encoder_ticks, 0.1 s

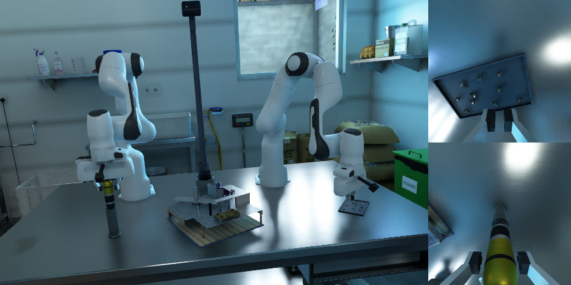R joints -2 -10 -1 152 0 38 -4, 473 -387 197, 1 0 -100, -1 -100 0, 46. L joints -56 21 22 144 -27 18 -155, 457 575 50, 0 0 -100, 55 -83 0, 11. Camera 1630 -83 572, -98 9 -20, 10 99 -6
2020,1937,2033,3781,2044,2475,2008,46,1414,2291,2303,3689,1737,2250,284,11

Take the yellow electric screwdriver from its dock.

2020,1937,2033,3781,2044,2475,2008,5,1415,2292,2303,3688,1737,2250,285,21
